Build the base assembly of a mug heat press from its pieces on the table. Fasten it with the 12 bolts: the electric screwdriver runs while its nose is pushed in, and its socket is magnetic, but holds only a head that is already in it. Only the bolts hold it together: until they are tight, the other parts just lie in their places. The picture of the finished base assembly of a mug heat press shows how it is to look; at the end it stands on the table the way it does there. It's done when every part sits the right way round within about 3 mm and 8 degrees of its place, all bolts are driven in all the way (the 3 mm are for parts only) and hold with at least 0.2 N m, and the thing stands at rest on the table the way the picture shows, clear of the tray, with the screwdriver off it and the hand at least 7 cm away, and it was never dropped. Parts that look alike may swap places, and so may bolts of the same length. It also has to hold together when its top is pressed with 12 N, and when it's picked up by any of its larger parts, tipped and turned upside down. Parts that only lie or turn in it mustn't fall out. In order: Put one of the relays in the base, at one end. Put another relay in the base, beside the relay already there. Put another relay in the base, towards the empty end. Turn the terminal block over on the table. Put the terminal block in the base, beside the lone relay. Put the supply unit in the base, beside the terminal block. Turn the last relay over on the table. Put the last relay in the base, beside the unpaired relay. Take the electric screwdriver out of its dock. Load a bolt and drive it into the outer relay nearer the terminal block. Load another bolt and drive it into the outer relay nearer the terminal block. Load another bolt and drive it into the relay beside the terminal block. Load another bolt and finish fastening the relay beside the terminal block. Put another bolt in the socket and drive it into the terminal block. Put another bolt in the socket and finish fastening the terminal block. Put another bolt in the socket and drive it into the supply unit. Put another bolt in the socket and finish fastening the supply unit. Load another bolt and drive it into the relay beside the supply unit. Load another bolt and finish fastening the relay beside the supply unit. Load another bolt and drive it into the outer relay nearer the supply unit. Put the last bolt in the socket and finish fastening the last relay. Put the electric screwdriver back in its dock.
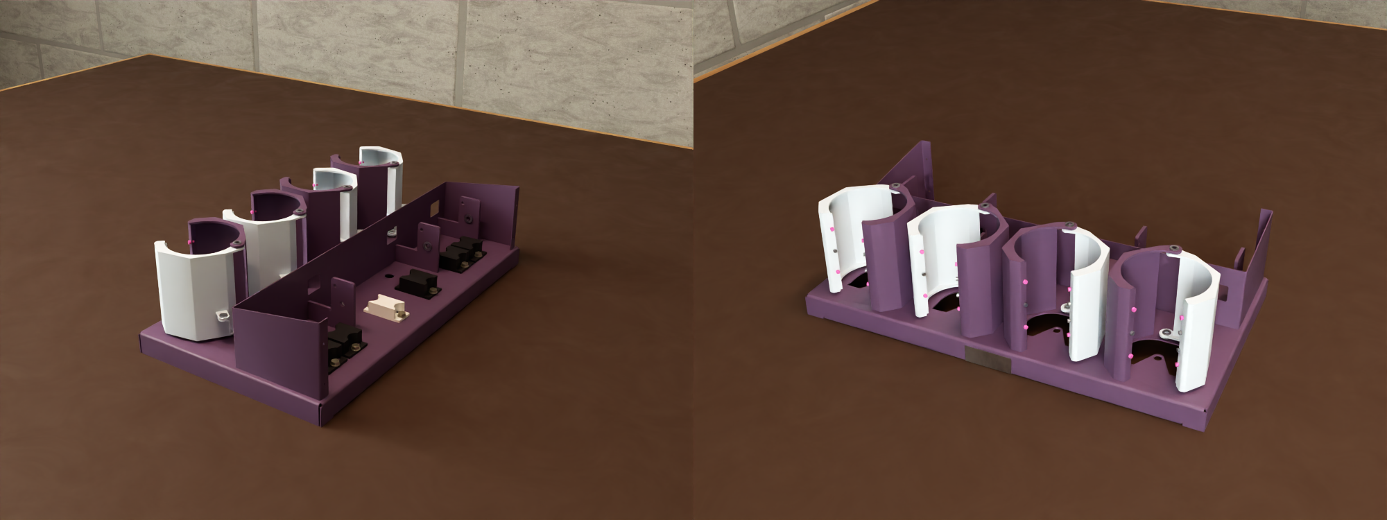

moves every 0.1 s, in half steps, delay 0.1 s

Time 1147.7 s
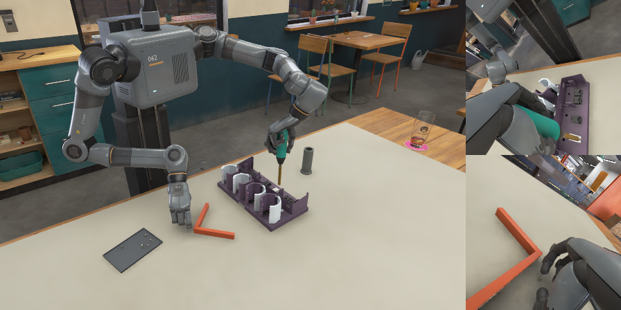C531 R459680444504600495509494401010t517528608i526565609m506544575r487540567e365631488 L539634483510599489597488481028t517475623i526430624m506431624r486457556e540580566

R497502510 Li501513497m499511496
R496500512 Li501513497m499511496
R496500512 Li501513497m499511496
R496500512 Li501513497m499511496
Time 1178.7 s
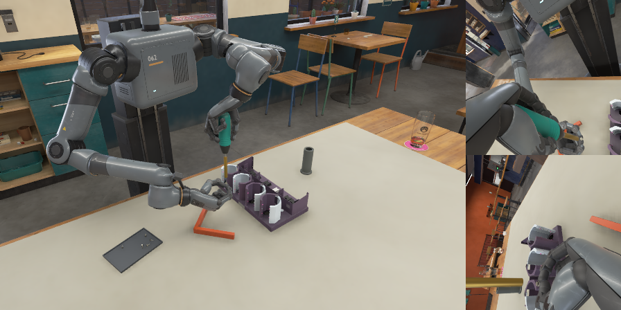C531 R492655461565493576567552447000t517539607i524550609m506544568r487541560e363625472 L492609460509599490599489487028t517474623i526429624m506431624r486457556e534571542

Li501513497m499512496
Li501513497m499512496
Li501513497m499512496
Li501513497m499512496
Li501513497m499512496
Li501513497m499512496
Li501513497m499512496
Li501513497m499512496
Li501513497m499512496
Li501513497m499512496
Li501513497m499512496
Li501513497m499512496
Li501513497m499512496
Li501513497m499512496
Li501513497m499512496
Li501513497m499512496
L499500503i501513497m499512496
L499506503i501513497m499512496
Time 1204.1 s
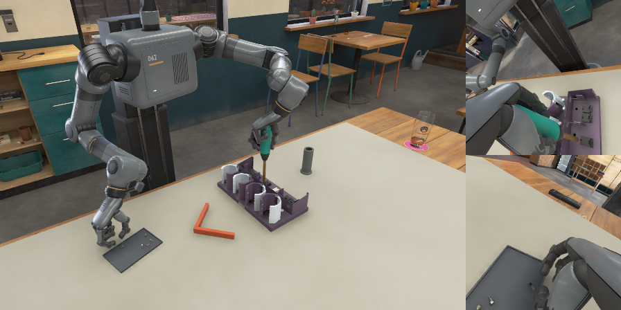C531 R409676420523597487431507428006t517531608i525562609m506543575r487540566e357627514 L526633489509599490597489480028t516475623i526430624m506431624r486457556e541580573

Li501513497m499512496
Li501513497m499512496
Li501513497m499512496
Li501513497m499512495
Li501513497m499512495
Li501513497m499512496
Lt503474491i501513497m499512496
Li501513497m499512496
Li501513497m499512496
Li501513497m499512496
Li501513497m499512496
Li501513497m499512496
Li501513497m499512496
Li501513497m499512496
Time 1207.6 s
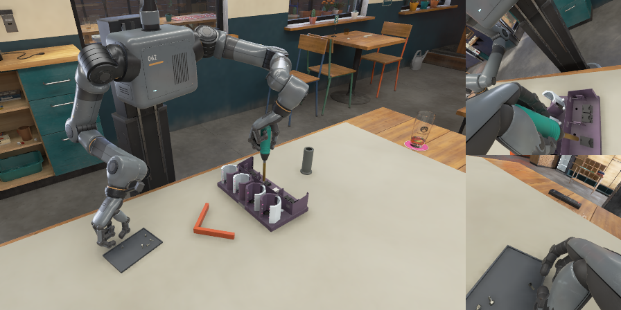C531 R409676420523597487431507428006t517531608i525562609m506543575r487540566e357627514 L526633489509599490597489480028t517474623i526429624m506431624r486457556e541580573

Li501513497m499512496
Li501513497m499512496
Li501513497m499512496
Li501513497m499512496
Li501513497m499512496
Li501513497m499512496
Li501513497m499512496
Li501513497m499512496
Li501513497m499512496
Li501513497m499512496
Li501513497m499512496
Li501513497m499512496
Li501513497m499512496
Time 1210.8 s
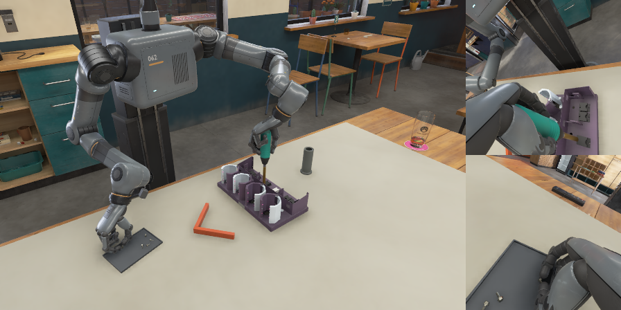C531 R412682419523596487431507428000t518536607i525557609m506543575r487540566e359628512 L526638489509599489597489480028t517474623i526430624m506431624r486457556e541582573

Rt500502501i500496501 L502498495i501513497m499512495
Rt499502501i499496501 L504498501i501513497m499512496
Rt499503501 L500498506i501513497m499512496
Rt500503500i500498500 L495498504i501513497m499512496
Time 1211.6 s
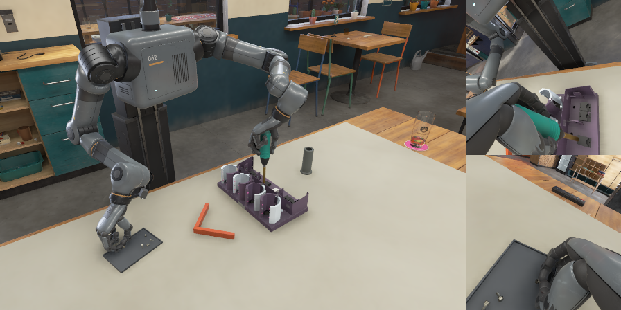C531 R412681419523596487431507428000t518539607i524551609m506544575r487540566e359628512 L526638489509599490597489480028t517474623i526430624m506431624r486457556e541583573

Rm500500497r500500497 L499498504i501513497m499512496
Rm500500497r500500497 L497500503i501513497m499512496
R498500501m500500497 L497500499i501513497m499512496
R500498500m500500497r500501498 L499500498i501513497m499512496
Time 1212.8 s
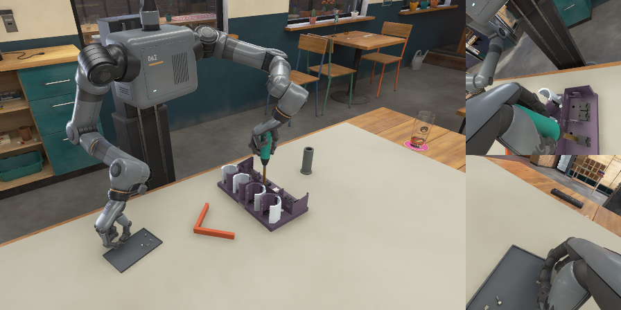C531 R412678419523597487431507428000t517539607i524551609m506544568r487541560e359628512 L526638489509599490597489480028t517474623i526430625m506430624r486457556e541583573

Lt504474492i501513497m499512496
Li501513497m499512496
Lt504474491i501513496m499512495
Lt503474491i501513497m499512496
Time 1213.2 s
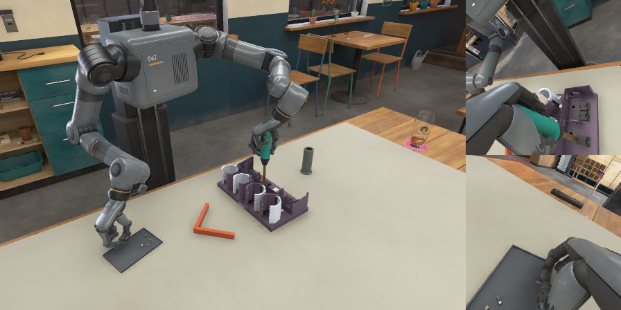C531 R412677419523597487431507428000t517539607i524551609m506544568r487541560e359628512 L526638489509599490597489480028t517474624i526429625m506431624r486457556e541583573

Li501513497m499512496
Li501513497m499512496
Li501513497m499512496
Li501513497m499512496
Li501513497m499512496
Li501513497m499512496
Li501513497m499512496
Li501513497m499512496
Li501513497m499512496
Li501513497m499512496
Li501513497m499512496
Li501513497m499512496
Li501513497m499512496
Li501513497m499512496
Rt501502500 Li501513497m499512496
Li501513497m499512496
Li501513497m499512496
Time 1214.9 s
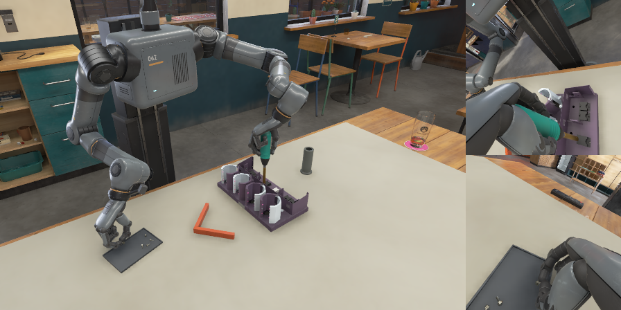C531 R412677419523597487431507428000t517539607i524551609m506544568r487541560e359628512 L526638489509599489597489480028t517474623i526429624m506431624r486457556e540583573

Li501513497m499512496
Ri500497498 Li501513497m499512496
Lt502474491i501513497m499512495
Li501513497m499512495
Li501513497m499512496
Li501513497m499512496
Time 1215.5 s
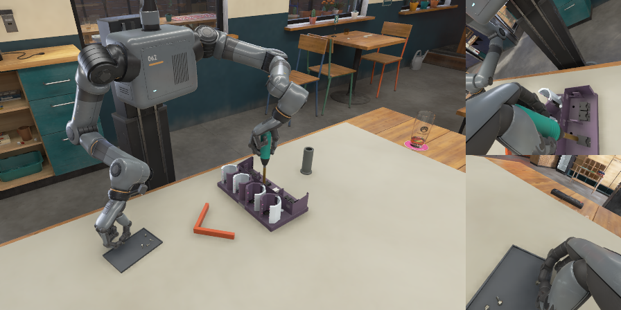C531 R412677419523597487431507428000t517539607i524551609m506544568r487541560e359628512 L526638489509599489597489480028t517474623i526429624m506431624r486457556e540583573

Li501513497m499512496
Li501513497m499512496
Li501513497m499512496
R500498500 Li501513497m499512496
R503492503499496496500 L498498501i501513497m499512496
R508484506499492490500 L498502501i501513497m499512496
R518476511498486482500 L500504500i501513497m499512495e502496499
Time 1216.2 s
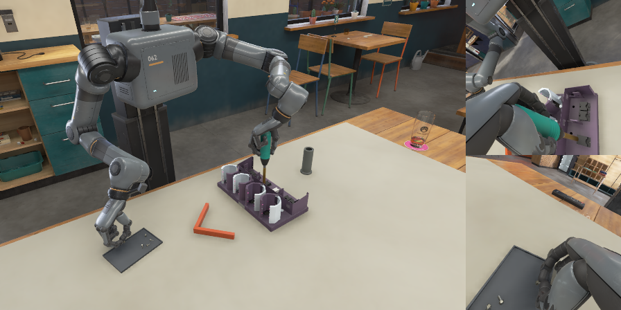C531 R413676419525596487433508426000t517539607i524551609m506544568r487541560e358628512 L526639489509599490597489480028t517474623i526429624m506431624r486457556e540583573

R529470515498480475500 L501508502i501513497m499512496
R541464520498476469500 L501510502i501513497m499512496
R552464522499472466500e469472515 L500512500i501513497m499512496
R558470526502470463500 L500512500i501513497m499512496
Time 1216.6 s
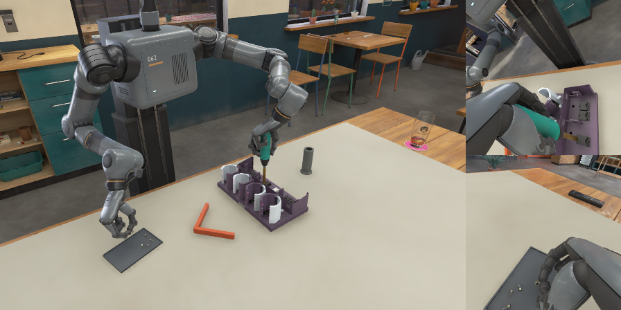C531 R420669423545589491448518417000t517539607i524551609m506544568r487541560e353624516 L526639489509599489597489480028t517474623i526429624m506431624r486457556e541582573

R559474528504470463500 Li501513497m499512496
R560478526505470465500 Li501513497m499512496
R564480524506470464500 Li501513497m499512496
R565482524510470463500e470486462 Li501513497m499512496
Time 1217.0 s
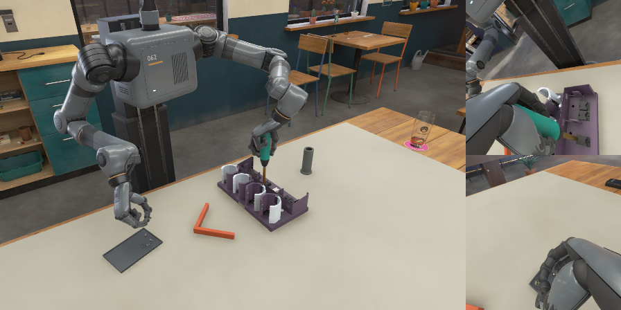C531 R434663429567574506474531408000t517539607i524551609m506544568r487541560e348619517 L526640489509599489597489480028t517474623i526430624m506431624r486457556e541582573

R566482526511470464500 L500510500i501513497m499512496
R566484526513470466500 Li501513497m499512496
R568486525515468465500 Li501513497m499512496
R568488525516468467500 Li501513497m499512496
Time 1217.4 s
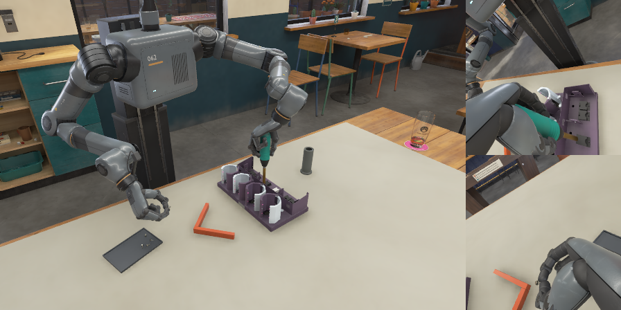C531 R449659436580552528505542409000t518539607i524551609m506544568r487541560e342617507 L526640489509599489597489480028t517474623i526430624m506431624r486457556e541583572

R569490522517470469500 Li501513497m499512496
R570492524519470470500 Li501513497m499512496
R570494524522470471500 Li501513497m499512496
R569498522524470472500 L503510501i501513497m499512496
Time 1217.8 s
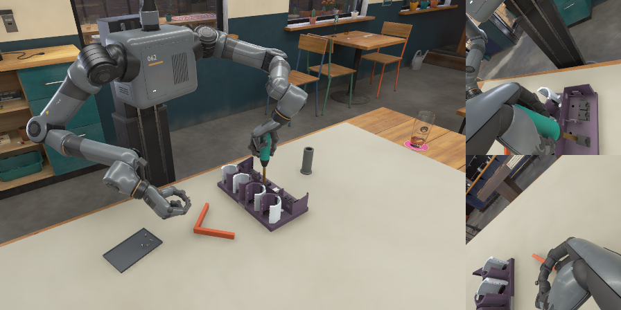C531 R465656443581528552535549420000t518539607i524551609m506544568r487541560e341615488 L526640489509599489597489480028t517474623i526430624m506431624r486457556e541583572

R569500521525472474500 Li501513497m499512496
R564502520522474478500 Li501513497m499512496
R558504520521476480500t501502499 Li501513497m499512496
R546506518516480486500 L501510502i501513497m499512496
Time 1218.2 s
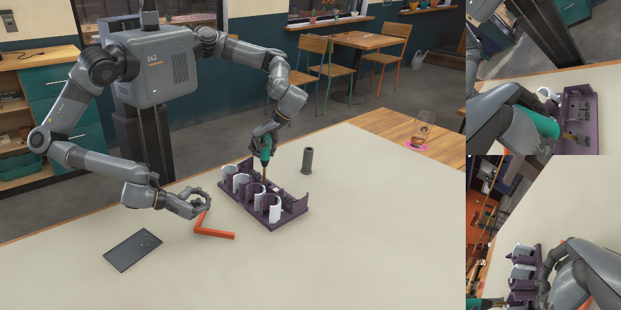C531 R478655448571503570559552438000t518539607i524551609m506544568r487541560e350617472 L526640489509599489597489480028t517474623i526430624m506431624r486457556e541583573

R531506510511486490500 Li501513497m499512496
R517504505 Li501513497m499512496
R504502501502498499500 Li501513497m499512496
Li501513497m499512496
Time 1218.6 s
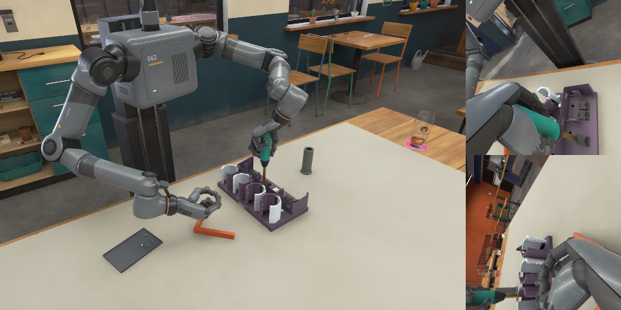C531 R484655451565493576567552447000t518539607i524551609m506544568r487541560e359623471 L526640489509599489597489480028t517474623i526430624m506431624r486457556e541583573

Li501513497m499512496
L500510500i501513497m499512496
Li501513497m499512496
Li501513497m499512496
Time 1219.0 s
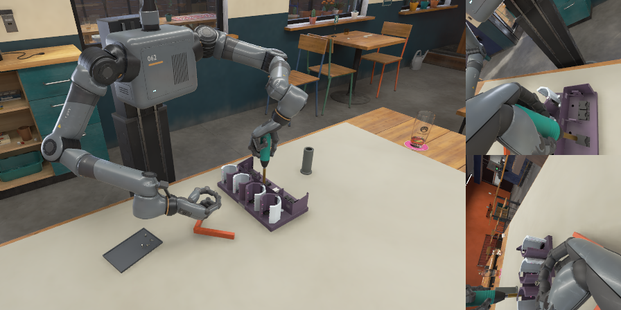C531 R484655451565493576567552447000t518539607i524551609m506544568r487541560e359623471 L526641489509599489597489480028t517474623i526430624m506431624r486457556e540583572

Ri500498499 L501510502i501513497m499512496
Li501513497m499512496
Li501513497m499512496
Li501513497m499512496
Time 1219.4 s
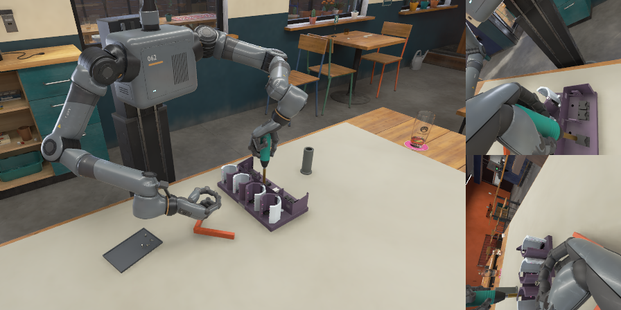C531 R484655451565493576567552447000t518539607i524551609m506544568r487541560e360623471 L526641489509599489597489480028t520474623i526429624m506431624r486457556e540583573

Lt497474491i501514496m499510496
Lt499474491i501514497m499511496
Li501513497m499511496
Lt502473491i501513497m499511496
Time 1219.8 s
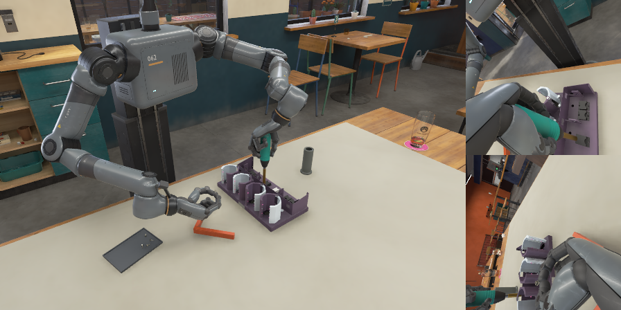C531 R484655451565493576567552447000t518539607i524551609m506544568r487541560e359623471 L526641489509599489597489480028t517475623i526430624m506431624r486457556e540583573

R502502499 Li501513497m499511496
L500506500i501513497m499511496
L500504500i501513497m499511496
L500500500i501513497m499511496
L500494500i501513497m499511496
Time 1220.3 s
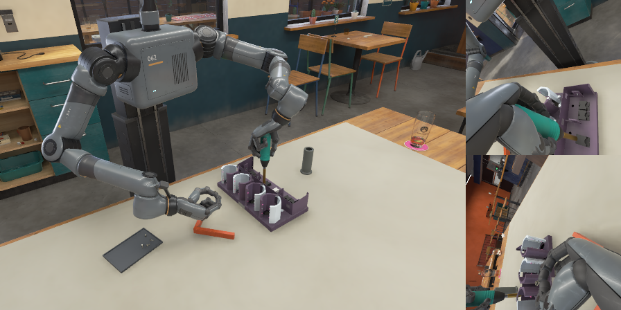C531 R484656451565493576567552447000t518539607i524551609m506544568r487541560e360623471 L526640489509599489597489480028t517475623i526430624m506431624r486457556e540583573

L500486500i501513497m499511496
L501478502i501513497m499511496
L500468500i501513497m499511496
L498468501i501513497m499512496
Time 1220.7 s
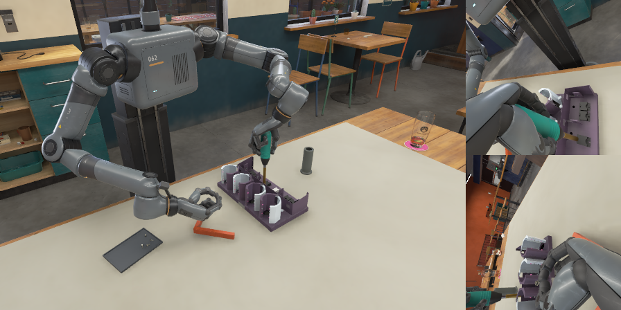C531 R484656451565493576567552448000t518539607i524551609m506544568r487541560e360623471 L526637489509599489597489480028t517475623i526430624m506431624r486457556e541582573

L498478501i501513497m499512496
L500484500i501513497m499512496
Li501513497m499512496
Li501513497m499512496
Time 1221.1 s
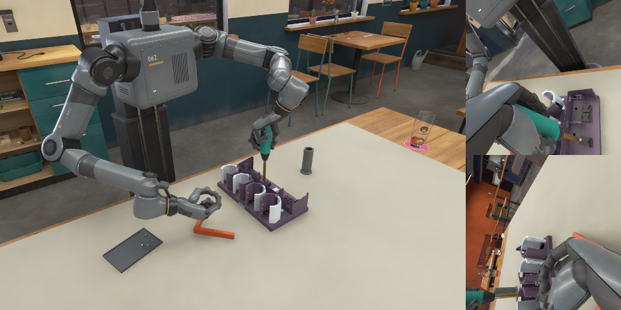C531 R484656451565493576567552447000t518539607i524551609m506544568r487541560e360623471 L526633489509599490597489480028t517475623i526430624m506431624r486457556e541580573

Li501513497m499512496
Li501513497m499512496
Li501513497m499512496
Li501513497m499512496
Li501513497m499512496
Li501513497m499512496
Li501513497m499512496
Li501513497m499512496
Li501513497m499512496
Li501513497m499512496
Lt503473491i501513497m499512496
Li501513497m499512496
Li501513497m499512496
Li501513497m499512496
Li501513497m499512496
Li501513497m499512496
Li501513497m499512496
Li501513497m499512496
Li501513497m499512496
Li501513497m499512496
Li501513497m499512496
Li501513497m499512496
Li501513497m499512496
Li501513497m499512496
Li501513497m499512496
Li501513497m499512496
Li501513497m499512496
Li501513497m499512496
Li501513497m499512496
Li501513497m499512496
Li501513497m499512496
Li501513497m499512496
Lt504473491i501513497m499512496
Li501513497m499512496
Li501513497m499512496
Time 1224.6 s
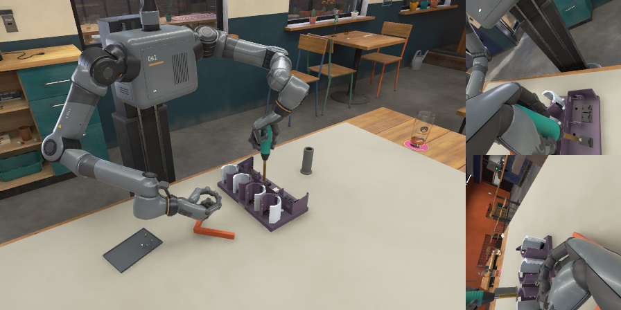C531 R484656451565493576567552447000t518539607i524551609m506544568r487541560e360623471 L526633489509599490597489480028t517475623i526430624m506431624r486457556e541580573

Li501513497m499511496
Li501513497m499511496
Li501513497m499511496
Lt502473491i501513497m499511496
Li501513497m499511496
Li501513497m499511496
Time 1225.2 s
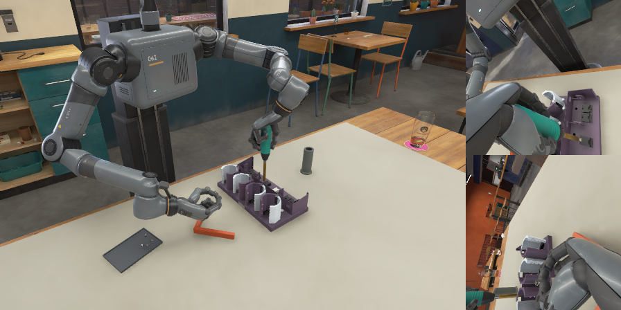C531 R484656451565493576567552447000t518539607i524551609m506544568r487541560e360623471 L526633489509599490597489480028t517475623i526430624m506431624r486457556e541580573

Li501513497m499512496
Li501513497m499512496
Li501513497m499511496
Li501513497m499511496
Li501513497m499512496
Li501513497m499512496
Li501513497m499512496
Li501513497m499512496
Li501513497m499512496
Li501513497m499512496
Li501513497m499512496
Li501513497m499512496
Li501513497m499512496
Li501513497m499512496
Li501513497m499512496
Li501513497m499512496
Li501513497m499512496
Li501513497m499512496
Li501513497m499512496
Li501513497m499512496
Li501513497m499512496
Li501513497m499512496
Li501513497m499512496
Li501513497m499512496
L498492501i501513497m499512496
L498480501500498500500i501513497m499512496
L494464496500494500500i501513497m499512496
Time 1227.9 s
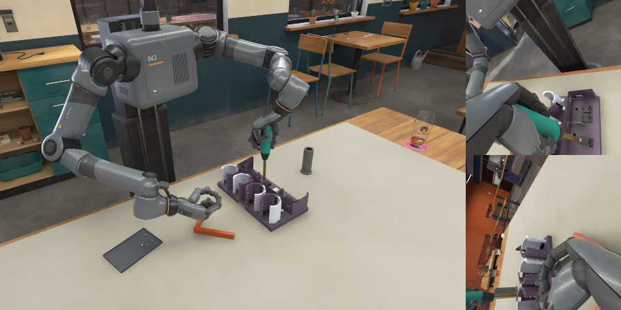C531 R484656451565493576567552447000t518539607i524551609m506544568r487541560e360623471 L526632489509599490597489480028t517475623i526430624m506431624r486457556e541580573

L488446491500490500500i501513497m499512496
L480432484500486500500i501513497m499512496
L468422475500482500500i501513497m499512496e505468485
L457420466500480500500i501513497m499512496
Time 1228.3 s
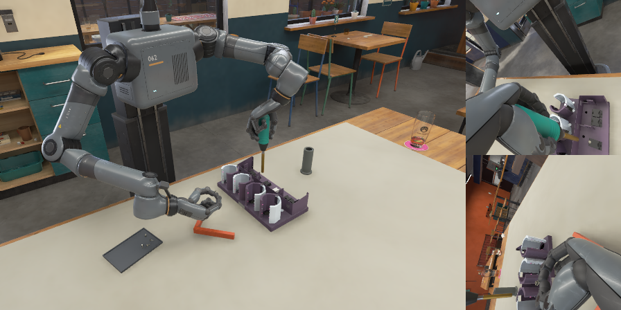C531 R484656451565493576567552447000t518539607i524551609m506544568r487541560e360623471 L523620486510599490599489489028t517475623i526430624m506431624r486457556e542577572

L447424457500480500500i501513497m499512496
R501498504 L438436450500482500500i501513497m499512496
R508498510 L433452443500480500500i501513497m499512496
R515500518 L430468440500480500500i501513497m499512496
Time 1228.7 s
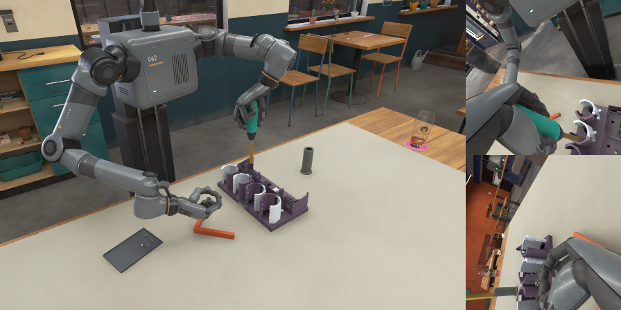C531 R484656451565493576567552447000t518539607i524551609m506544568r487541560e359624471 L511605476512599492599488504028t517475623i526430624m506431624r486457556e542571564

R524498527 L428486440500480500500i501513497m499512496e485490444
R529498534 L432504445498482501500i501513497m499512496
R527498535 L444518456498484501500i501513497m499512496
R523500530 L460524470498488501500i501513497m499512496
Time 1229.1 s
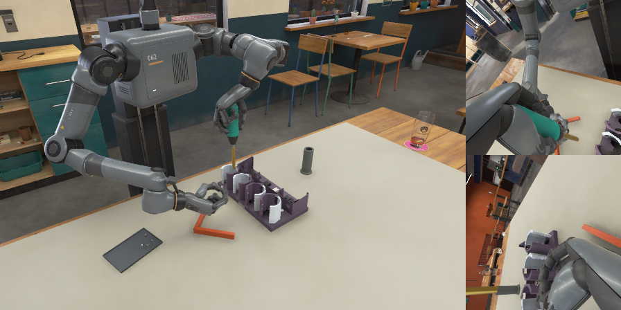C531 R490656457565493576567552448000t518539607i524551609m506544568r487541560e362624471 L496604464513599495598488518028t517475623i526430624m506431624r486457556e539569552

R516500522 L477522483498492501500i501513497m499512496
R509498514 L488518491i501513497m499512496
R505498507 L497508497498498501500i501513497m499512496
Li501513497m499512496
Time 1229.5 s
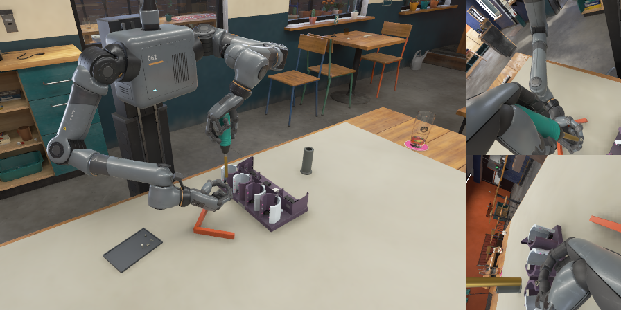C531 R493655461565493576567552448000t518539607i524551609m506544568r487541560e363625472 L492609460513599495597489523028t517475623i526430624m506431624r486457556e537571548

Li501513497m499512496
L499496503500500500500i501513497m499512496
Li501513497m499512496
Li501513497m499512496
Li501513497m499512496
L500498500i501513497m499512496
Li501513497m499512496
Li501513497m499512496
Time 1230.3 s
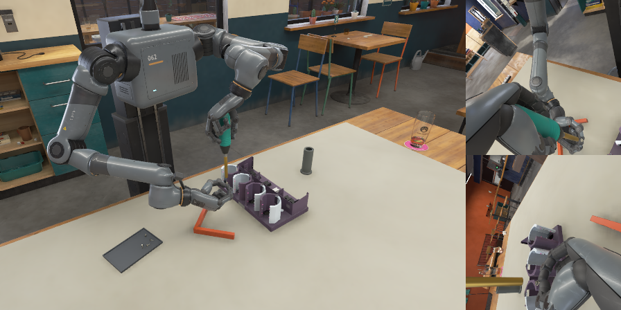C531 R493655461565493576567552447000t518539607i524551609m506544568r487541560e363625472 L492609460513599495597489523028t517475623i526430624m506431624r486457556e537572548

Li501513497m499512496
Li501513497m499512496
Li501513497m499512496
Li501513497m499512496
Li501513497m499512496
Li501513497m499512496
Li501513497m499512496
Li501513497m499512496
Li501513497m499512496
Li501513497m499512496
Li501513497m499512496
Li501513497m499512496
Li501513497m499512496
Li501513497m499512496
Li501513497m499512496
Li501513497m499512496
Li501513497m499512496
Li501513497m499512496
Li501513497m499512496
Li501513497m499512496
Li501513497m499512496
Li501513497m499512496
Li501513497m499512496
Li501513497m499512496
Li501513497m499512496
Li501513497m499512496
Li501513497m499512496
Li501513497m499512496
Li501513497m499512496
Li501513497m499512496
Li501513497m499512496
Li501513497m499512496
Li501513497m499512496
Li501513497m499512496
Li501513497m499512496
Li501513497m499512496
Li501513497m499512496
Li501513497m499512496
Li501513497m499512496
Li501513497m499512496
Li501513497m499512496
Li501513497m499512496
Li501513497m499512496
Lt503474491i501513497m499512496
Li501513497m499512496
Li501513497m499512496
Li501513497m499512496
Li501513497m499512496
Li501513497m499512496
Li501513497m499512496
Li501513497m499512496
Li501513497m499512496
Li501513497m499512496
Li501513497m499512496
Li501513497m499512496
Li501513497m499512496
Li501513497m499512496
L499504503500498500500i501513497m499512496
L499512504500496500500i501513497m499512496
L502518506500496500500i501513497m499512496
L501520504500496500500i501513497m499512496e503502508
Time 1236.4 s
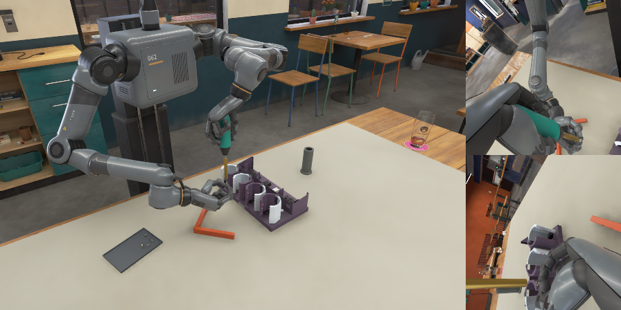C531 R493655461565493576567552447000t518539607i524551609m506544568r487541560e363625472 L492611460513599495596489525028t517475623i526430624m506431624r486457556e537572549

L501516502i501513497m499512496
L501508502i501513497m499512496
Li501513497m499512496
L500500500i501513497m499512496
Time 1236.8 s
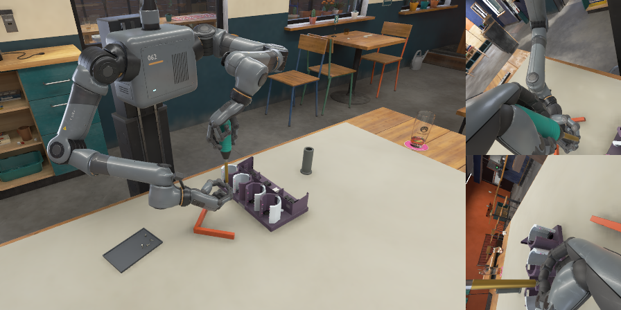C531 R493655461565493576567552447000t518539607i524551609m506544568r487541560e363625472 L492614461513599495596489526028t517475623i526430624m506431624r486457556e537573550

L500500500500496500500i501513497m499512496
L499498504500492500500i501513497m499512496
L497498503500490500500i501513497m499512496
L496498499500492500500i501513497m499512496
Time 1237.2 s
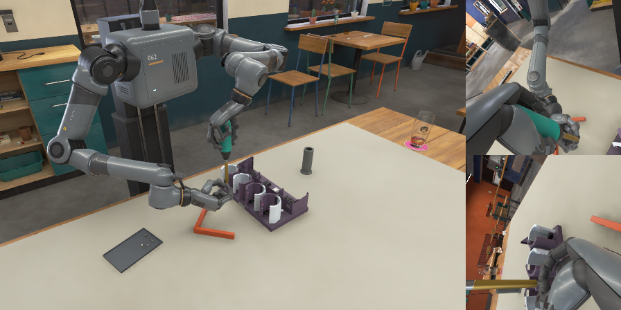C531 R493655461565493576567552448000t518539607i524551609m506544568r487541560e363625472 L492615461513599496595489530028t517475623i526430624m506431624r486457556e537573551

L499498496500500500500i501513497m499512496
L503498497500508500500i501513497m499512496
L503498501500512500500i501513497m499512496
L500498506500514500500i501513497m499512496
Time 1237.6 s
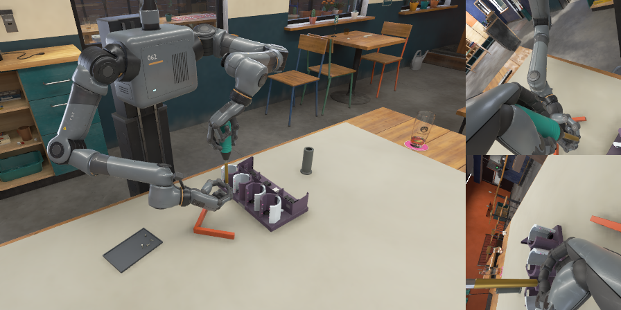C531 R493655461565493576567552447000t518539607i524551609m506544568r487541560e363625472 L492615461513599496595489529028t517475623i526430624m506431624r486457556e537573550

L498498505500512500500i501513497m499512496
L496498499500510500500i501513497m499512496
Li501513497m499512496
L502496499500498500500i501513497m499512496
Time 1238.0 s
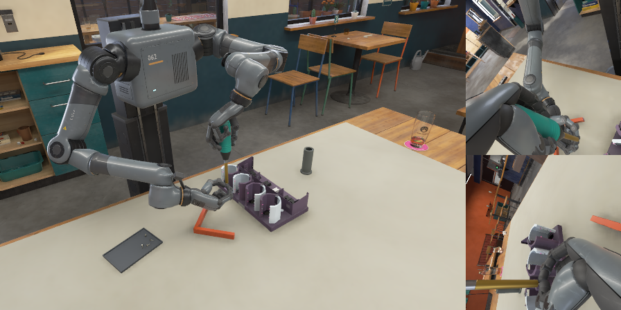C531 R493655461565493576567552447000t518539607i524551609m506544568r487541560e363625472 L492615461512599495597489520028t517475623i526430624m506431624r486457556e537574549

L503498501500492500500i501513497m499512496
L501500502500490500500i501513497m499512496
L499500503500492500500i501513497m499512496
L501498502i501513497m499512496
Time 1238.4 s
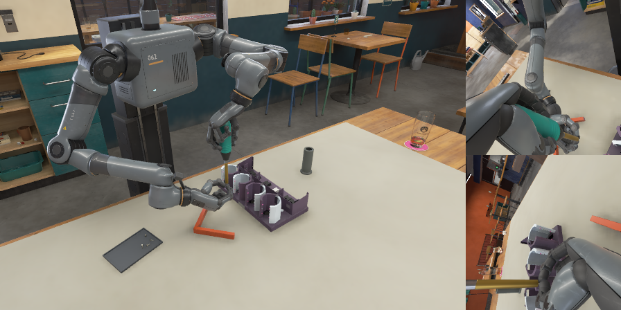C531 R493655461565493576567552447000t518539607i524551609m506544568r487541560e363625472 L492615461512599495596489526028t517475623i526430624m506431624r486457556e537574550

Rt501502498 L500494500i501513497m499512496
L500490500i501513497m499512496
L498486501i501513497m499512496
Ri500499500 L498484501i501513497m499512496
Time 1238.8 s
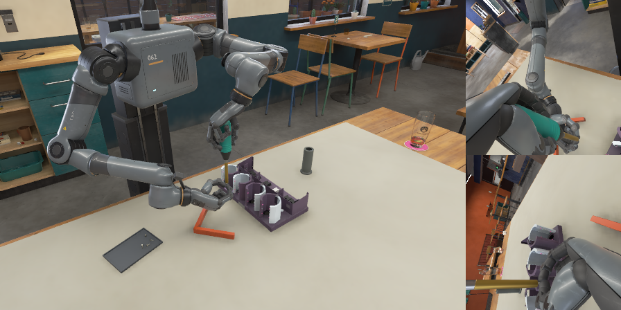C531 R493655461565493576567552447000t518539607i524550609m506544568r487541560e363625472 L492614461512599495596489526028t517475623i526430625m506431624r486457556e537574550

Rt500502500i500498499 Li501513497m499512496
Li501513497m499512496
Li501513497m499512496
L501496502i501513497m499512496
Rt500501500 Li501513497m499512496
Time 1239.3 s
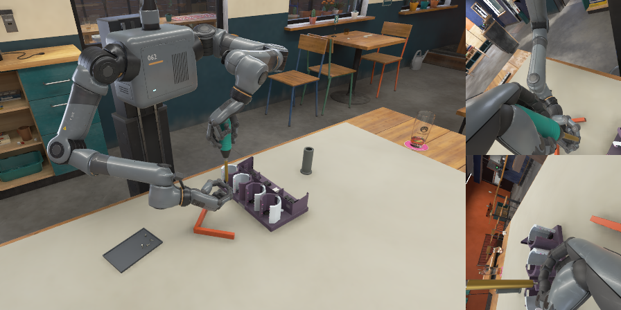C531 R493655461565493576567552447000t518540607i524550609m506544568r487541560e363625472 L492613461513599495596489526028t517475623i526430624m506431624r486457556e537573550

Li501513497m499512496
L498498501i501513497m499512496
Li501513497m499512496
Li501513497m499512496
Li501513497m499512496
Li501513497m499512496
Li501513497m499512496
Li501513497m499512496
Li501513497m499512496
Li501513497m499512496
Li501513497m499512496
Li501513497m499512496
Li501513497m499512496
Li501513497m499512496
Li501513497m499512496
Li501513497m499512496
Li501513497m499512496
Li501513497m499512496
Li501513497m499512496
Li501513497m499512496
Li501513497m499512496
Li501513497m499512496
Li501513497m499512496
Li501513497m499512496
Li501513497m499512496
Li501513497m499512496
Li501513497m499512496
Li501513497m499512496
Li501513497m499512496
Li501513497m499512496
Li501513497m499512496
Li501513497m499512496
Li501513497m499512496
Li501513497m499512496
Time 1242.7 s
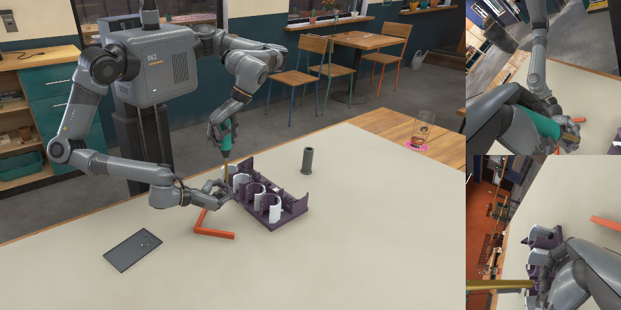C531 R493655461565493576567552447000t518540607i524550609m506544568r487541560e363625472 L492613461513599495596489526028t517475623i526430624m506431624r486457556e537573550

Li501513497m499512496
Li501513497m499512496
Li501513497m499512496
Li501513497m499512496
Li501513497m499512496
Li501513497m499512496
Li501513497m499512496
Li501513497m499512496
Li501513497m499512496
Li501513497m499512496
Lt502474492i501513497m499512496
Li501513497m499512496
Li501513497m499512496
Li501513497m499512496
Li501513497m499512496
Li501513496m499512495
Li501513496m499512495
Li501513496m499512495
Li501513497m499512496
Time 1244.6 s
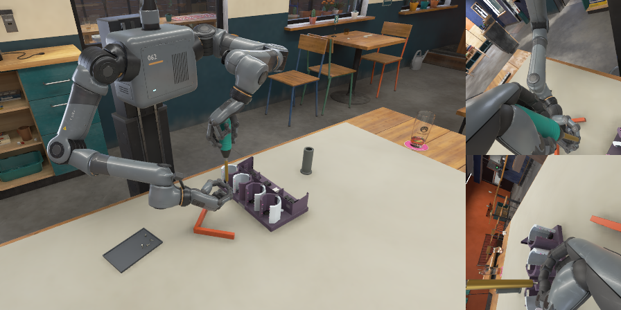C531 R493655461565493576567552447000t518540607i524550609m506544568r487541560e363625472 L492613461513599495596489526028t517475623i526430624m506431624r486457556e537573550

Li501513497m499512496
Li501513497m499512496
Li501513497m499512495
Li501513497m499512495
Li501513497m499512495
Li501513497m499512496
Li501513497m499512496
Li501513497m499512496
Rt499500500i500500499m500500501r500500501 L500494500t503474491i501513497m499512495
Rt499496501i500505500m500500504r500499504 L500492500i501513497m499512495
R497500499t500493501i501509500m500500506r500499505 L498488501i501513497m499512496
R496500495t500498501i500503500m500500506r500499505 L499486503i501513497m499512496
